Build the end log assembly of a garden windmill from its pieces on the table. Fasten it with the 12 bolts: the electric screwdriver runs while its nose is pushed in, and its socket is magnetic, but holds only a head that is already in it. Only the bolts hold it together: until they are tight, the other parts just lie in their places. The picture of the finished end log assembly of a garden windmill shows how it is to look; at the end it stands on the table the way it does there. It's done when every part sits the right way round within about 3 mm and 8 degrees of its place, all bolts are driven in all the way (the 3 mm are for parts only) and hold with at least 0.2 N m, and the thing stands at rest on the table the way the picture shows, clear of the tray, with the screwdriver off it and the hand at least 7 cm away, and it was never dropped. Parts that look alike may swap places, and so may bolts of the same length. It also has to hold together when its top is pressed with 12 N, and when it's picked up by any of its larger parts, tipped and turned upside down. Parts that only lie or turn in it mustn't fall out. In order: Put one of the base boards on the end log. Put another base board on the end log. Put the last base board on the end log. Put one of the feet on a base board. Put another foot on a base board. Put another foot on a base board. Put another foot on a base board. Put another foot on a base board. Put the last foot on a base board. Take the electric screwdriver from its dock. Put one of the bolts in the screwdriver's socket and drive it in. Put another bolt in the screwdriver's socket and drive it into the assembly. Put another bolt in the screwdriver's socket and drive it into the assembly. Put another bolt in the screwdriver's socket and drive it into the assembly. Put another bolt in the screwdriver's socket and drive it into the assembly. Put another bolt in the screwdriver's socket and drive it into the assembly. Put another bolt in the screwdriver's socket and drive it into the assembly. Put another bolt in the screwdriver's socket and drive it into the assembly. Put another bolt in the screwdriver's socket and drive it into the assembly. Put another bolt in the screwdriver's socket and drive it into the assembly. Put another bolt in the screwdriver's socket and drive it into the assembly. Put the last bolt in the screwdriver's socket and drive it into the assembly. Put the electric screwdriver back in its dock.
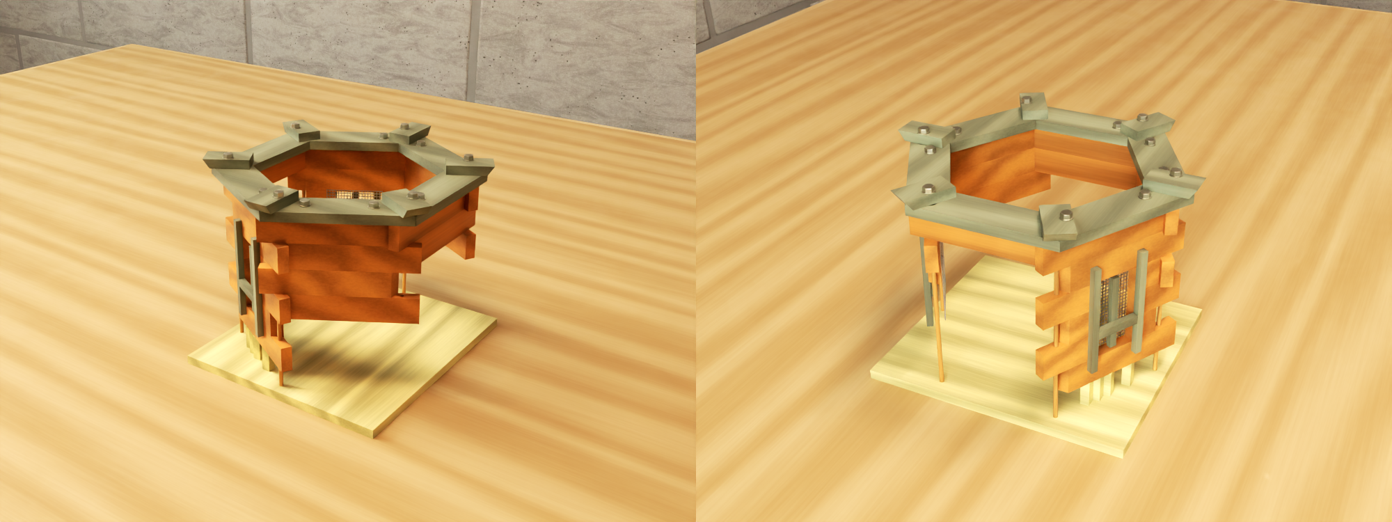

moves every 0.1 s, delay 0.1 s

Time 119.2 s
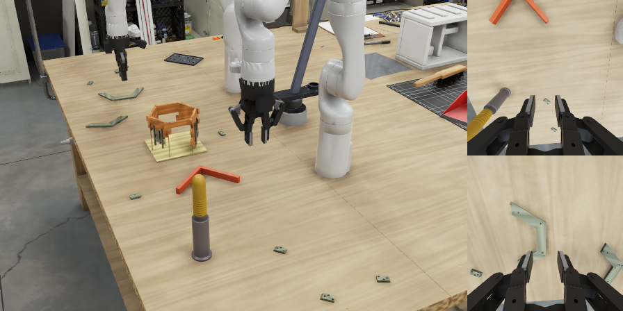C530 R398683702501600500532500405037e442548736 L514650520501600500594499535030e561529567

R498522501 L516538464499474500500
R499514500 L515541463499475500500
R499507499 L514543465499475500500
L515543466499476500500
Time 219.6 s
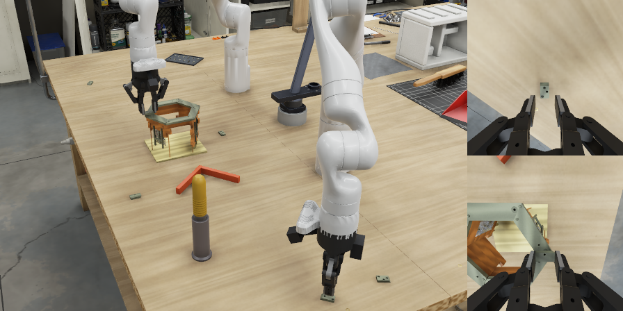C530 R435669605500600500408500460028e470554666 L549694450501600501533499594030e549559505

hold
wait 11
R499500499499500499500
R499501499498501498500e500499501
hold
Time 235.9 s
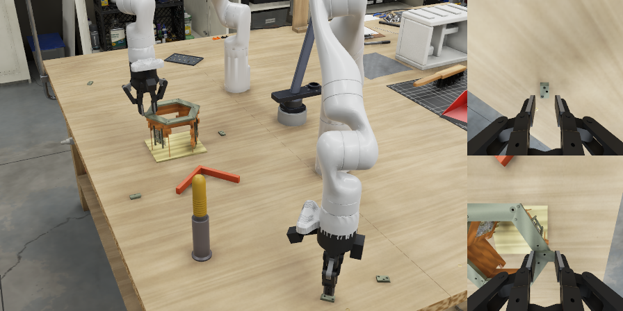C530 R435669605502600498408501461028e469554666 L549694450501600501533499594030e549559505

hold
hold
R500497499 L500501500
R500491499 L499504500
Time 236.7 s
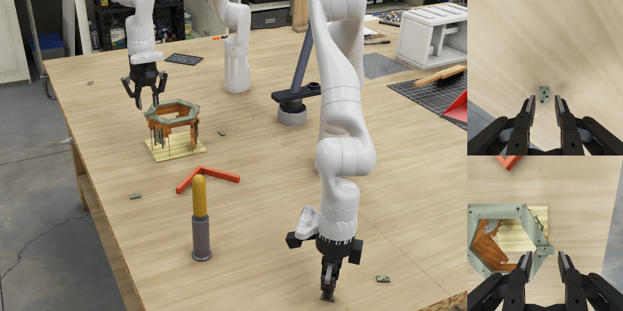C530 R435663605503600495408501461039e469552669 L549698450501600501533499595030e549561504

R498475503482500491500 L499507500
R498477504479499490500 L499503500
R498479504478499490500 L500501500500500500470
R498480505479500490500
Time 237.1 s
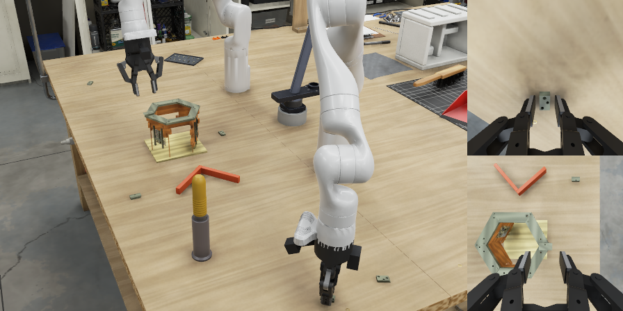C530 R434653606514594470408501460043e465544686 L549701450501600501533499595030e548563502

R498481505479500490500e477496543
R497481506479500490500e472500545 L500500500
R496482507480500490500e468505547
R495482508479500490500e464510548
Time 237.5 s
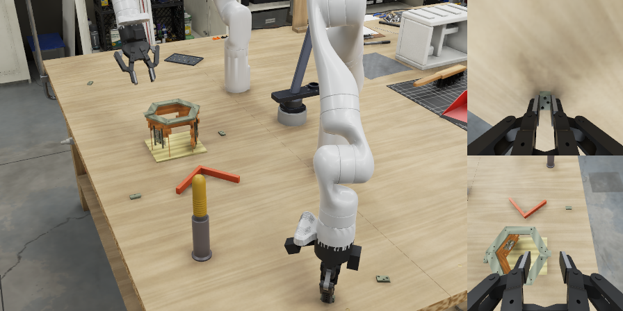C530 R433645609526579444408501460043e457542704 L549701450501600501532499595015e548563502

R495482509478500490500e459517552
R495480509477500490500e454526557
R495478509476499489500
R494477510475499488500
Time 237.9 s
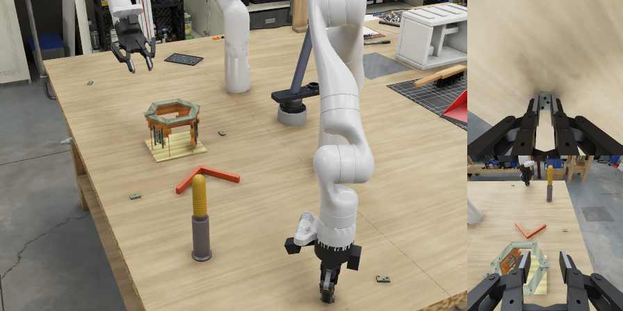C530 R432637612534554423409500459043e442548725 L549701450501600501532499595015e548563502

R494477511474500488500 L500496500
R495477512474500488500 L500489500
R494476512476500489500 L496477505501499501500
R494477510480500491500 L491466513503498502500
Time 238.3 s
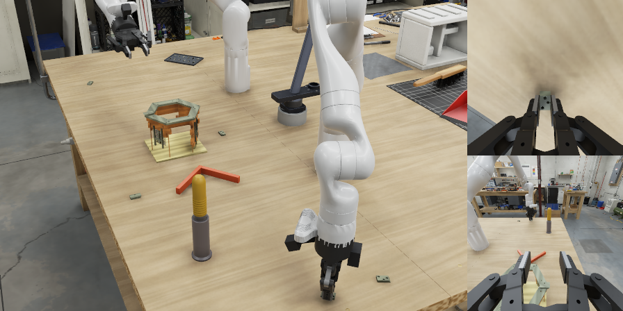C530 R429628617540519410409500459043e425564745 L549698450501600501532499595015e548562503

R497479504486500494500 L483462523506497503500
R501484496492500496500 L476463530510496503500
R505490490496499498500 L471467535512495504500e494488516
R505495489 L469469536513494505500
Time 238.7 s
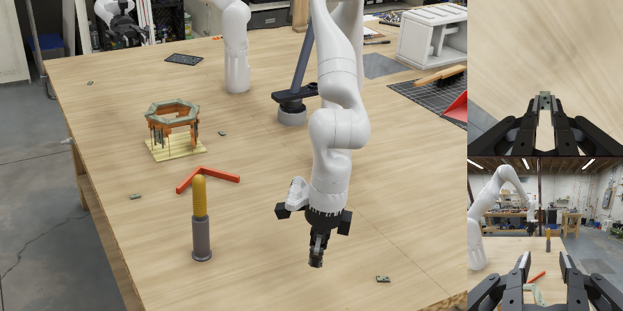C530 R429620617541500409409499459043e418576753 L541683460496599510528491596015e549554512

R503499493 L469471537514493505500
R501500497 L469472537514494504500
L468474537514494504500
L468478539514494504500
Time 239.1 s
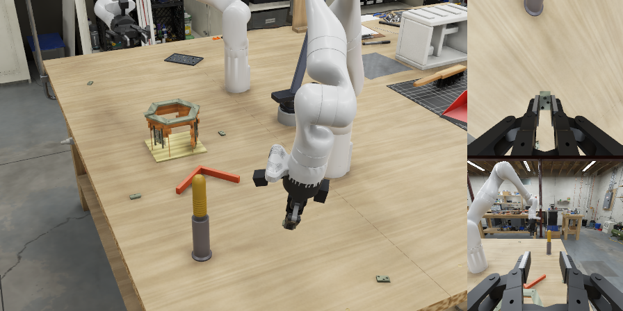C530 R430619614542499409409499458043e417577751 L528670476488596527520475595015e548550518

L468478540514494504500
L467477541514494504500
L467477542515495503500
L468479544515495503500
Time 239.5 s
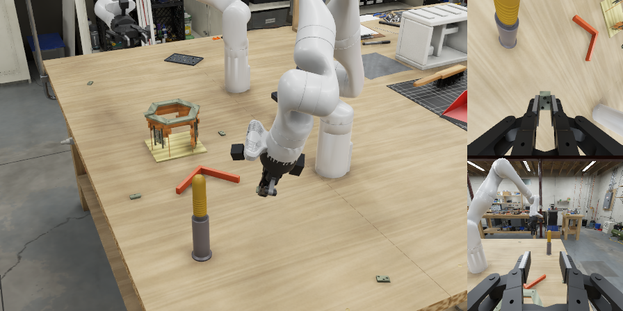C530 R430619614542499409409499458043e417577751 L514661493481588544513458590015e547547521

L467479544514495503500
L467479543514495503500e492497508
L467479542515495502500
L468481541515495502500
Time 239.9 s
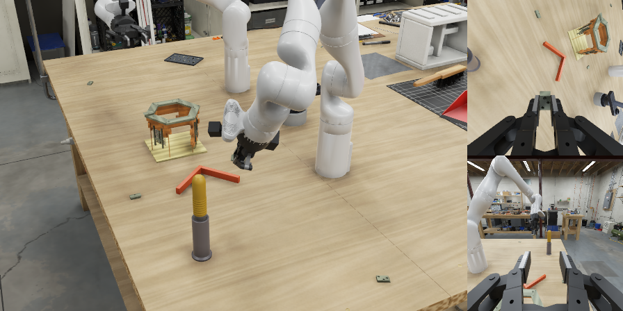C530 R430619614542499409409499458043e417577751 L501651511474577559508441581015e544546525

L467481541515495502500
L467481540515495502500
L467481541515496502500
L467482542514496502500
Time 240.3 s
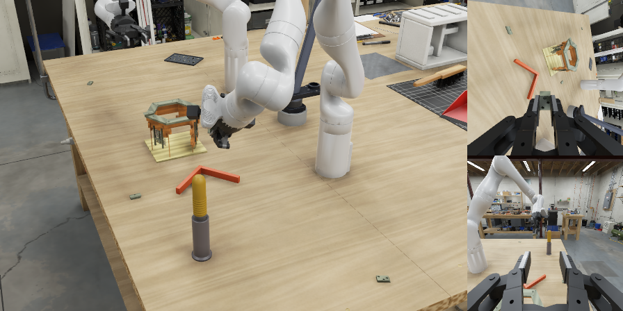C530 R430619614542500409409499459043e417577751 L487643529468562571504426567015e541546527

L468482543514496501500
L469481541515496501500
L470482540515497501500
L469485541515497501500
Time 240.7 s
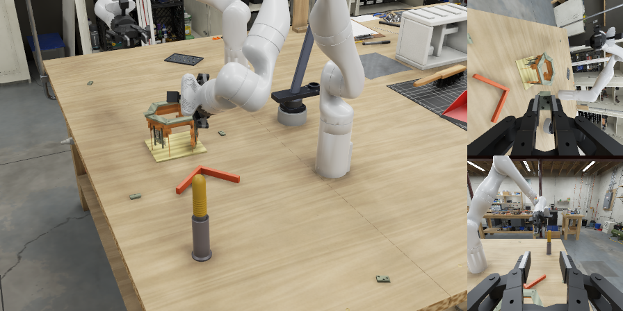C530 R430619614542500409409499458043e417577751 L473635547464546581502413550015e538546529

L468485543515497501500
L468483543515497501500
L469483544515498500500
L471485544515498500500e481506505
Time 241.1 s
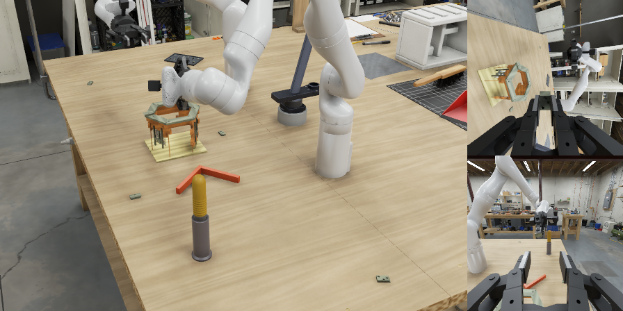C530 R430619614541500409409499459043e417577751 L460628565461528588501405530015e532548529

L471486544515498500500
L470486544515498500500
L470487545513498500500
L472488544511498500500
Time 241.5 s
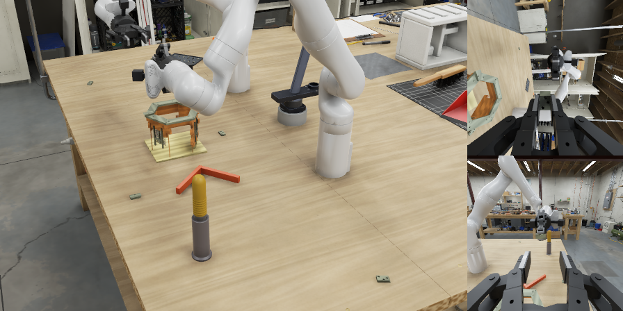C530 R430619614541500409409499459043e417577751 L448622584460508591500400509015e523552531

L476491540507499500500
L480495534504499500500
L485497524
L490499515
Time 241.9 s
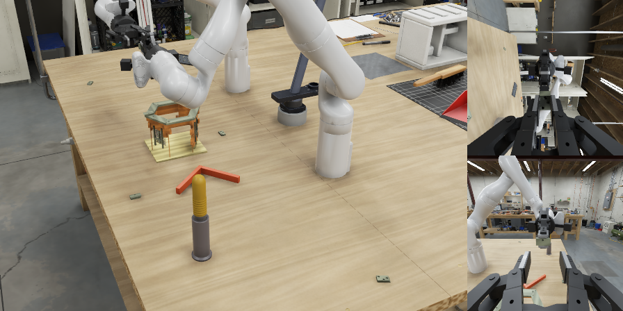C530 R430619614542500409409499458043e417577751 L438618600460500591500400500015e516554535

L495501506
hold
hold
L499500499
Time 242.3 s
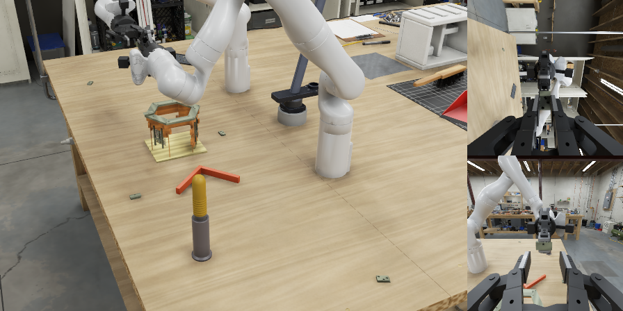C530 R430619614541500409409499459043e417577751 L436618603459500591500400500015e515554536

hold
hold
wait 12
R500500499
R502500496
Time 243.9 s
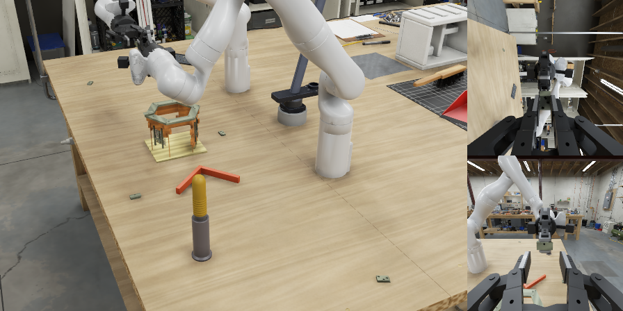C530 R430619614541500409409499459043e417577751 L436618603459500591500400500015e515554536

R505499491
R508498487500499499500
R508498486
R505499488
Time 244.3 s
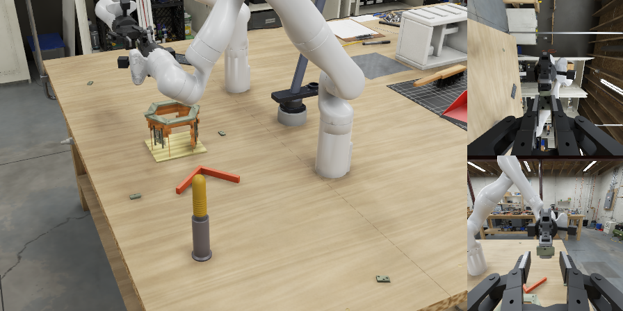C530 R432619610542499409409500458043e416577748 L436618603459500591500400500015e515554536

R503499492
hold
hold
R501500500500500500460
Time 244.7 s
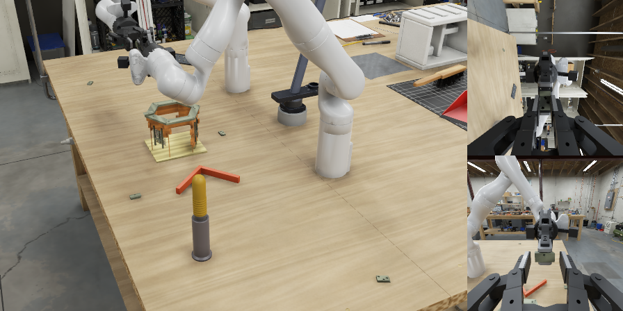C530 R433619608542499409409500458043e415578745 L436618603459500591500400500015e515554536

R500500500500500500460
R500500500500500500460
R500500500500500500490
R500500500500500500490
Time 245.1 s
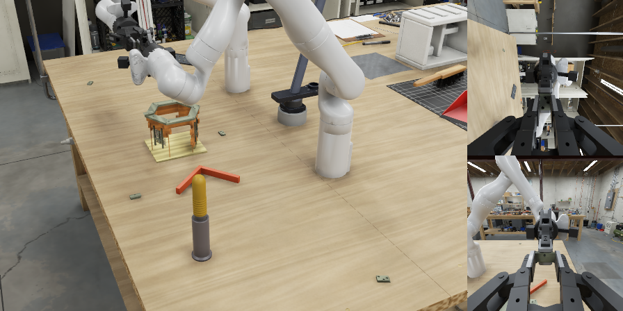C530 R433619607542499409409500458028e415578745 L436618603458500591500400500015e515554536

R500500500500500500490
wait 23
L500500501500500501514
L500500501500500501513
hold
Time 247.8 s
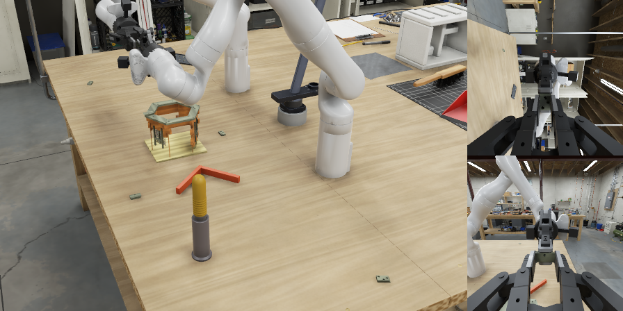C530 R433619608542499409409500458028e415578745 L436618603459500591500400500023e515554536

hold
L501500498
L503500494
L506500487
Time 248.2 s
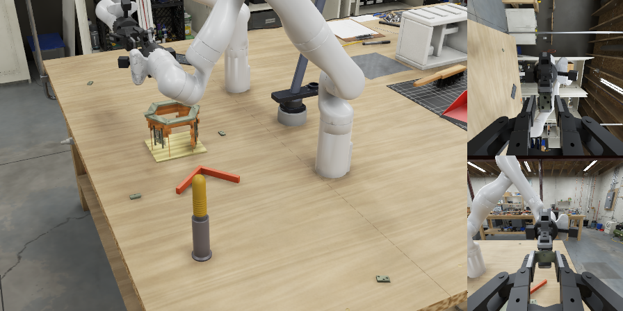C530 R433619607542499409409500458028e415578745 L437618603459500591501400500028e515554536

L510500476
L516501467499501499500
L523505460497500499500
R500501500 L531508459494501499505
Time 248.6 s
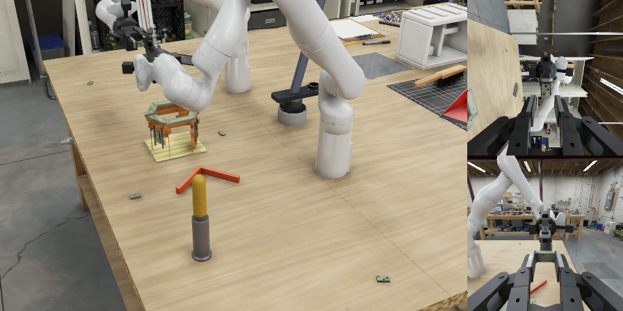C530 R433619608542499409409500458028e415578745 L441618593459501591500400501028e518554533

R501504502502500503500 L536511459491501499500
R502509503505500507500 L538511461488501499500
R505513500508500513500 L539511461487501498497
R509518495511498518500 L539512461486501497500
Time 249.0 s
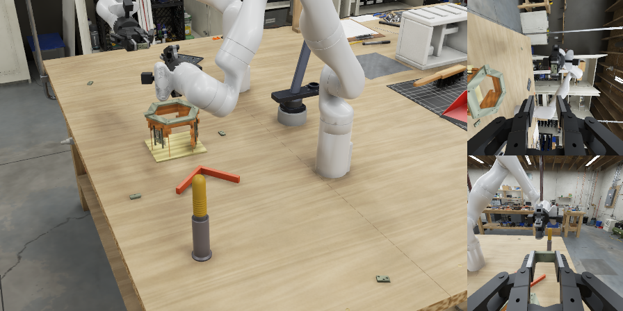C530 R434621608542506409409496458028e417575745 L457623574459514590498401515033e528550529

R512520491514497521500 L539514462486502497500
R511520490515496523500 L539514464486503498500
R510518490515495523500 L539514464486502498500
R510518490515494523500 L539515464486502497500
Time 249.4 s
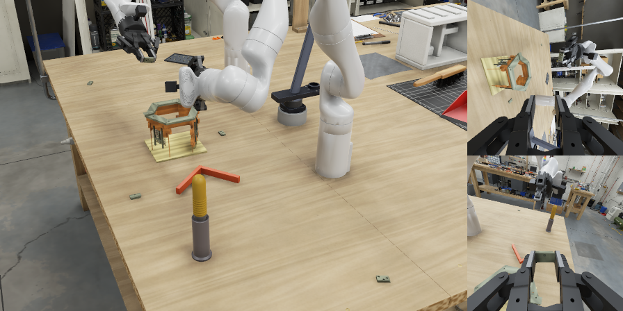C530 R438630605540536416416477451028e428560736 L473628558461533586496406534030e538545530

R510518490516493522500 L538517462486503497500
R510518490517492522500 L538518461486503497500
R509519491517491521500 L540516461486503497500e510496502
R510520491517490520500 L542515463486503497500
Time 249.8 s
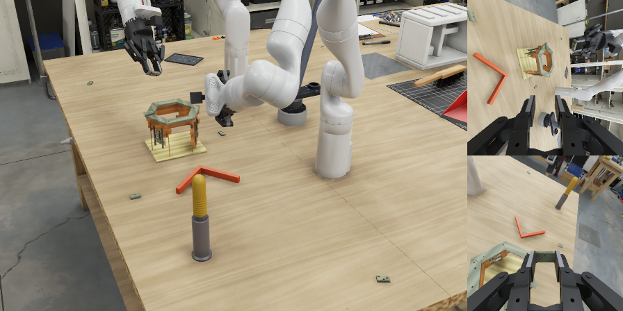C530 R442637600533565431432466435028e443547719 L490635542464551578494415552030e545543531

R510520492517489519500 L542516464486503497500
R510519493517488519500 L540517466486503497500
R509520493518488518500 L539517466486503497500
R510522493519487517500 L540516466486504496500
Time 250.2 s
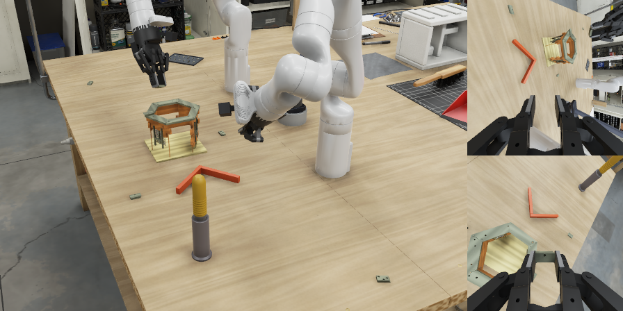C530 R446644597523584451450467420028e455543702 L505641529468564570493425566030e550541531

R509523493520486516500 L542517466487504496500
R507523494520486514500 L542518466486503496500
R505523495519487512500 L540518466486503496500
R504524497517488510500 L537516465487504496500
